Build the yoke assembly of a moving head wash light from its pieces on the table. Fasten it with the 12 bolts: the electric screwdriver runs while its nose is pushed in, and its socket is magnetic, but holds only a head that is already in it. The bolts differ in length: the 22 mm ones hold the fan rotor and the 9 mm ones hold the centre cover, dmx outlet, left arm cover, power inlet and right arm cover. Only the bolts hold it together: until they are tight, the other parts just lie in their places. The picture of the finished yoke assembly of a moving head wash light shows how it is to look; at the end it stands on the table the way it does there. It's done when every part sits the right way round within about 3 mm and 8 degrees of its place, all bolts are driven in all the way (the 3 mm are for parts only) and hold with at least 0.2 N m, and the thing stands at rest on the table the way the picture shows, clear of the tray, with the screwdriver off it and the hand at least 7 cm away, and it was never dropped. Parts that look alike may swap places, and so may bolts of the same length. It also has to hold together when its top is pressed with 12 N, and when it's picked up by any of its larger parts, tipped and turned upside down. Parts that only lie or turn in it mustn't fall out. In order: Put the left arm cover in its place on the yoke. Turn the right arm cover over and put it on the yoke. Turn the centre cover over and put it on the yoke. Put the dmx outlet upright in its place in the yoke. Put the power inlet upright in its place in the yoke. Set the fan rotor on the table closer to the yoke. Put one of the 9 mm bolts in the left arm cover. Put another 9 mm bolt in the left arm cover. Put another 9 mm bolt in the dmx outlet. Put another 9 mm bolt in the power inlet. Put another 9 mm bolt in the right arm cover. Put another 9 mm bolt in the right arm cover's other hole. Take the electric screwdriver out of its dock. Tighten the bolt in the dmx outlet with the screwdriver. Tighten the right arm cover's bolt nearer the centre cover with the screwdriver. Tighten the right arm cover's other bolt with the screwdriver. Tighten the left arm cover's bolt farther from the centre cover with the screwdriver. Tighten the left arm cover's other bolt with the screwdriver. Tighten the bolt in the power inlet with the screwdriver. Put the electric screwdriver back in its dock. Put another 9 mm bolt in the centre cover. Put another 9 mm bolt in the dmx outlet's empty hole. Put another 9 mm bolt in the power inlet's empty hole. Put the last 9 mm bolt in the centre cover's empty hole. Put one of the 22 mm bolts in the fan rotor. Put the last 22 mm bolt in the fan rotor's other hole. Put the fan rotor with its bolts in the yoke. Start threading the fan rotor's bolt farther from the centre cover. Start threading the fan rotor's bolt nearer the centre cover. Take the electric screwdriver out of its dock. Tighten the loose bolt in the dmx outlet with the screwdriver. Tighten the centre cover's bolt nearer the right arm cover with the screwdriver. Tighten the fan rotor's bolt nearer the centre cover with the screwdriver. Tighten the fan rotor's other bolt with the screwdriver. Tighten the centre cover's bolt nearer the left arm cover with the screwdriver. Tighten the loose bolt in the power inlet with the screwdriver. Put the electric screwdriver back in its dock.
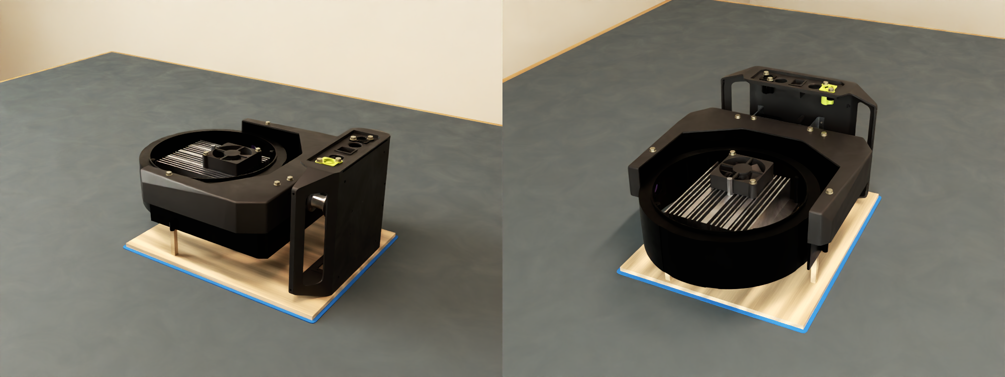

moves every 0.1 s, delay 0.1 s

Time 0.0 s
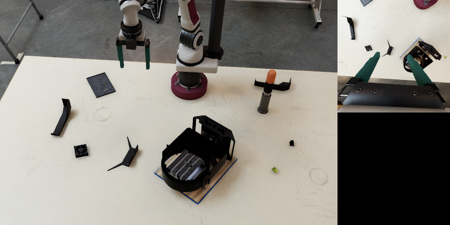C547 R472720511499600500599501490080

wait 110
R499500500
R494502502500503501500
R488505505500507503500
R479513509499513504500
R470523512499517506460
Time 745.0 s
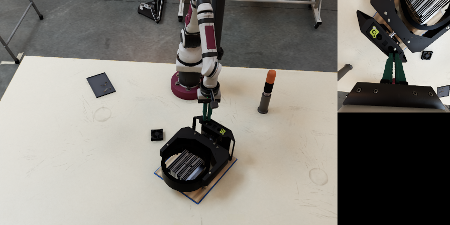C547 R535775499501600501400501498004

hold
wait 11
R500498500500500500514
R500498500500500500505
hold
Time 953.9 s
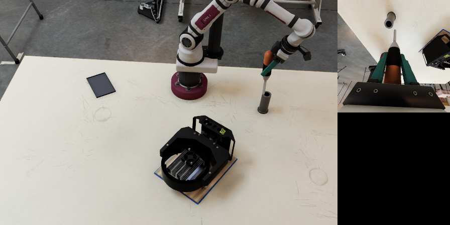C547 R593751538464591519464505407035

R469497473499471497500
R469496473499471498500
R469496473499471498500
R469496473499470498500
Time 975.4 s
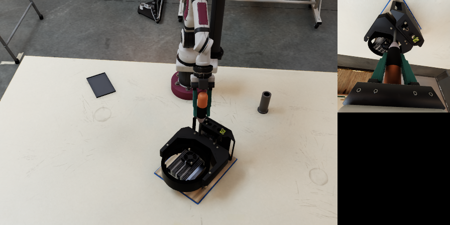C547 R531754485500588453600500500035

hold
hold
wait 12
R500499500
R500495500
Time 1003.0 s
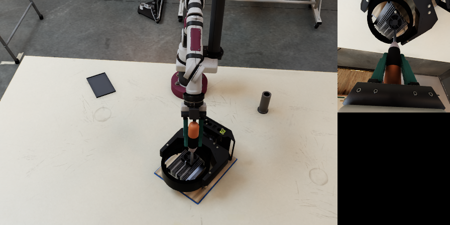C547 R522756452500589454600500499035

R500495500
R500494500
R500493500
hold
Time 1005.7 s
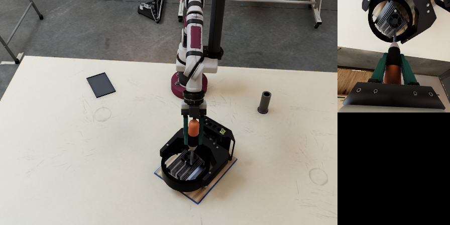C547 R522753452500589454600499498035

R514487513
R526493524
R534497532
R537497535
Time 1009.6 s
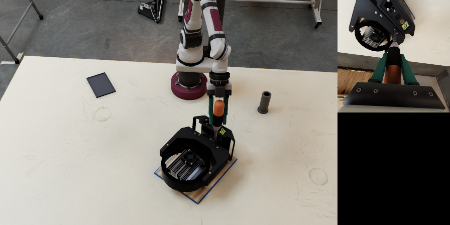C547 R544753474500589454600500498035

R500503500
R500503500
R500502500
R500503500
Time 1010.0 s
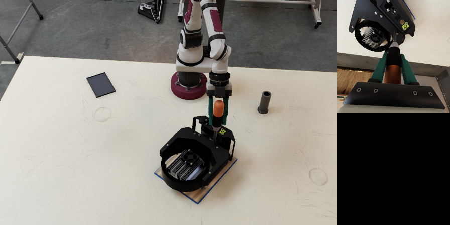C547 R544753474499589454600500498035

hold
hold
R500503500
hold
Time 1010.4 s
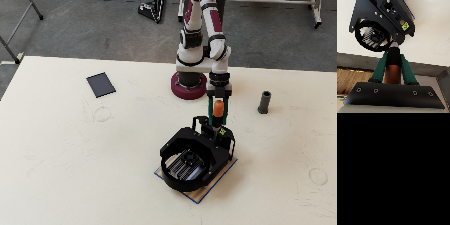C547 R544753474500589454600500498035

hold
R500503500
hold
hold
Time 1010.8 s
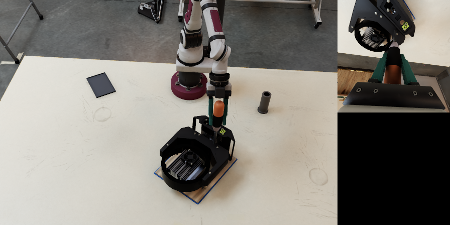C547 R544754474500589454600500499035

R500503500
hold
hold
R500503500
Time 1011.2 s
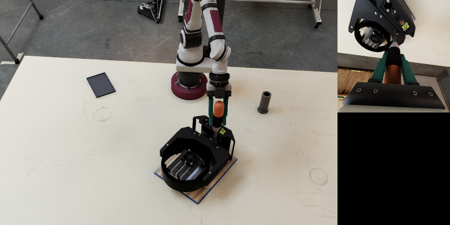C547 R544754474500589454600500499035

hold
hold
R500503500
hold
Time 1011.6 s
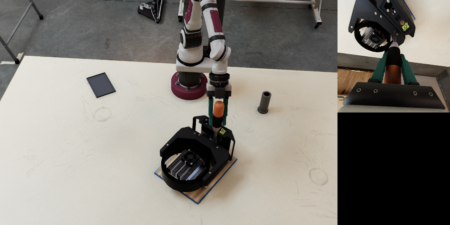C547 R544754474500589454600500499035

hold
R500503500
hold
hold
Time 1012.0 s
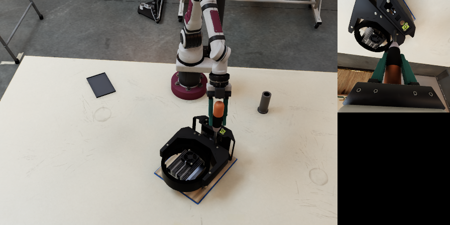C547 R544754474500589453600500499035

R500503500
hold
hold
hold
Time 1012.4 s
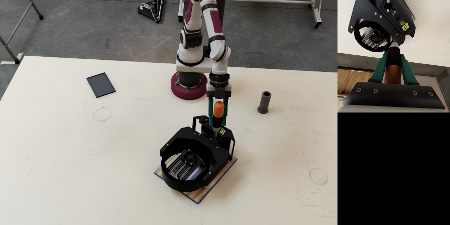C547 R544754474500589453600500499035

R499503500
hold
hold
hold
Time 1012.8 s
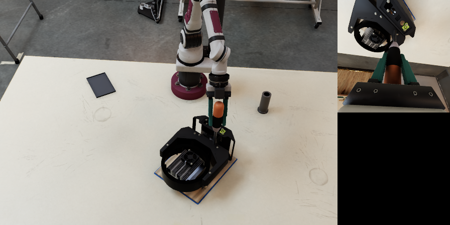C547 R544755474500589453600499499035

hold
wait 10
R500502500
R500499500
R500495500
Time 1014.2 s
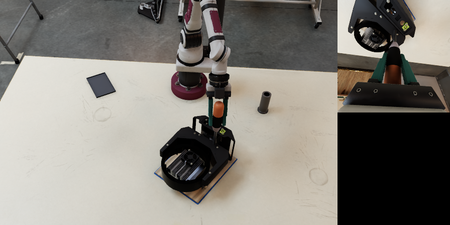C547 R544754474500589453600500499035

R500494500
R500493500
R500494500
R500497500
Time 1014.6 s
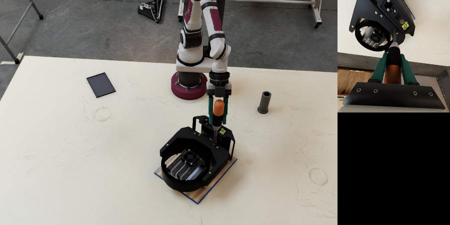C547 R544752474500589454600500498035

hold
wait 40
R500497500
R501491501
R502484502499499500500
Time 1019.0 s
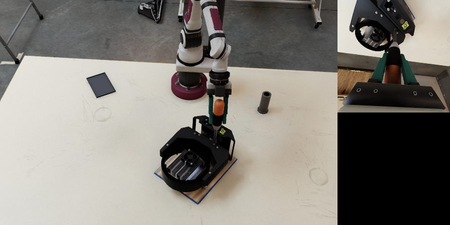C547 R544752474500589454600500498035

R507476509498499501500
R512472517498499502500
R517479523500500500500
R518491524502501498500
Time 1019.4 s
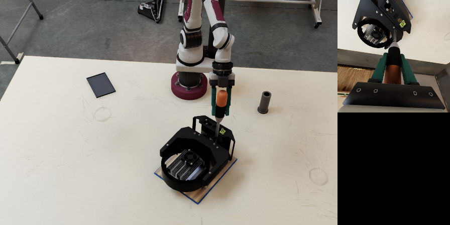C547 R547743478499588452600501499035

R513501516
R507507507502500499500
R502506502
R500502501
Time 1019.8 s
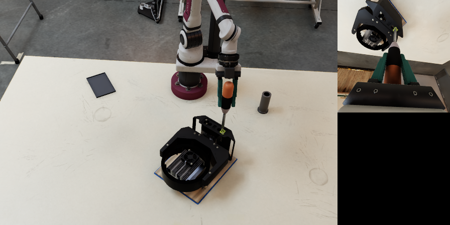C547 R552742484500589454600500498035

hold
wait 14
R500500500
R500502500
R500503500
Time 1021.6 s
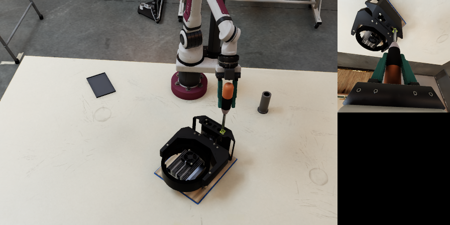C547 R552743485500589454600499499035

hold
R500501500
R500502500
R500502500
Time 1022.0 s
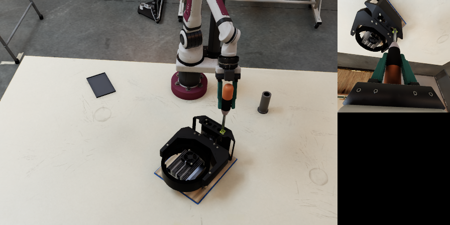C547 R552744484500589454600499499035

R500502500
R500503500
hold
R500502500
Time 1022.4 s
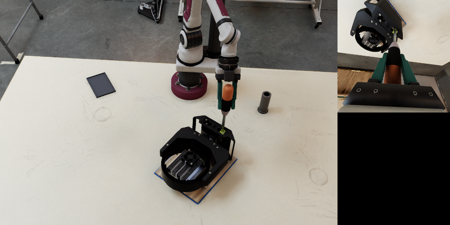C547 R552745485500589454600499499035

R500503500
hold
hold
R500503500
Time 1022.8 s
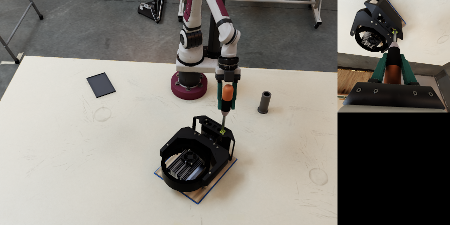C547 R552745485500589454600499499035

hold
R500503500
hold
R500503500
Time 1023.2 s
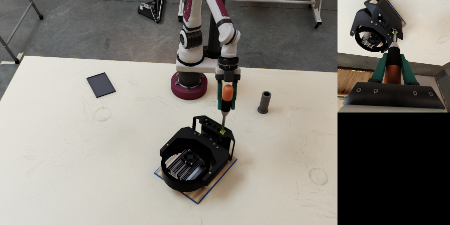C547 R552745485500589454600499499035

hold
R500504500
hold
hold
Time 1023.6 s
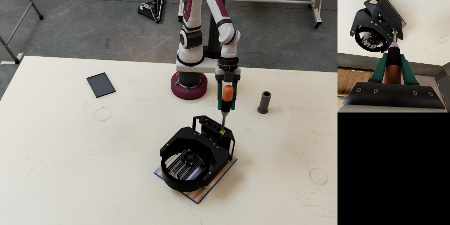C547 R552746485500589454600499499035

hold
hold
hold
R500503500
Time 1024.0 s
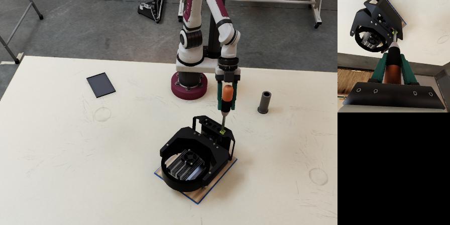C547 R552746485500589454600499499035

hold
R500504500
hold
hold
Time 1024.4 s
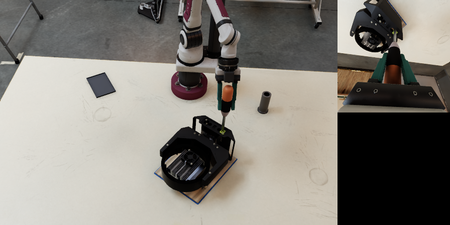C547 R552746485500589454600499499035

hold
R500503500500500500500
hold
hold
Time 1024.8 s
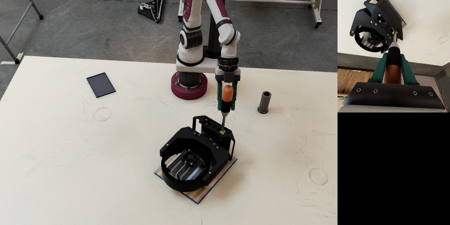C547 R552746485500589454600500499035

R499504500
hold
hold
R500503500
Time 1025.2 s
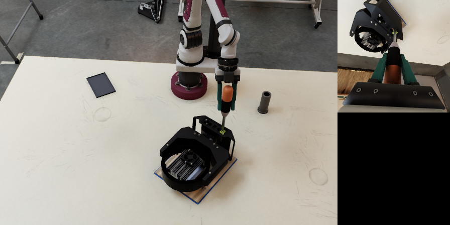C547 R552746485500589454600499499035

hold
hold
hold
hold
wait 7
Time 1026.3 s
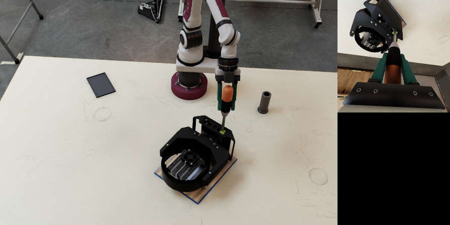C547 R552746485500589454600499499035

hold
hold
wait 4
R500502500
R500498500
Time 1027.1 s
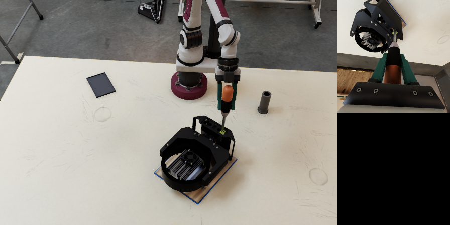C547 R552746485500589454600499499035

R500495500
R500495500
R500493500
R500494500
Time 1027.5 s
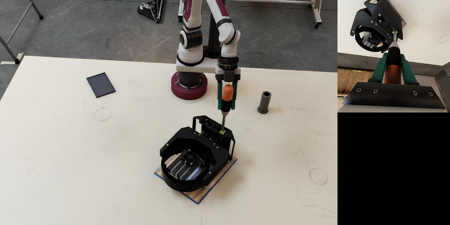C547 R552745485500589454600499499035

hold
hold
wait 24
R500498500
R502492502500498500500
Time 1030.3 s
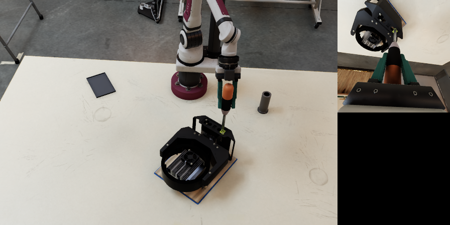C547 R552744484500589454600499499035

R505487505500495500500
R515489514501486499500
R525494522502477499500
R529499526502472499500
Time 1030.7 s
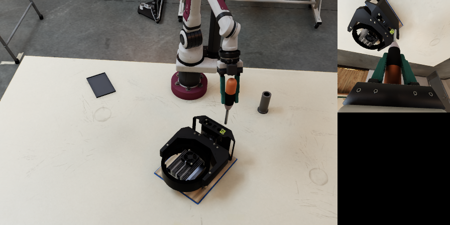C547 R556740489507589455599499513035

R529503526502471499500
R529506526503471499500
R529507526504471499500
R529508525505471499500
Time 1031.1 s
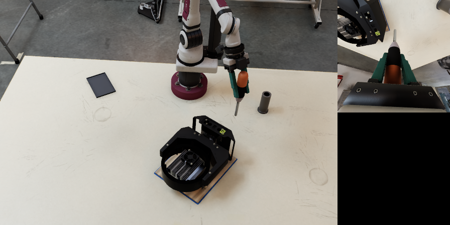C547 R568742500524590465585497552034

R529508524505471499500
R528509523505471498500
R528509523505471497500
R529509523505471497500
